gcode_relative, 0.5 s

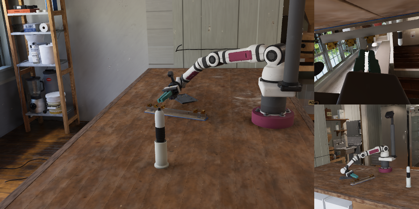R 499 -79 62, 27 96 -11, -92 29 25, 6. Camera 206 1356 516, 20 -93 -31, -98 -20 -4

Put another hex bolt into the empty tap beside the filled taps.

G91 G1 X1.5 Y-0.3 Z-10.7 A0.0 B0.0 C0.0 S5.4
